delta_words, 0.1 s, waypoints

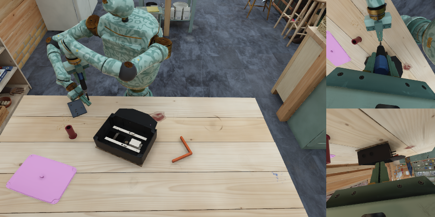R -422 949 838, 72 52 -47, 53 3 85, 2. L -411 740 829, 0 100 2, 80 -1 61, 27. Base. Camera 1083, 3 76 65, 100 -4 0

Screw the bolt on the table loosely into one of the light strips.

R away 1 tipaway 1 cw 1 tipright 1 open 1 L up 1 near 1 ccw 1 close 27 B500500500
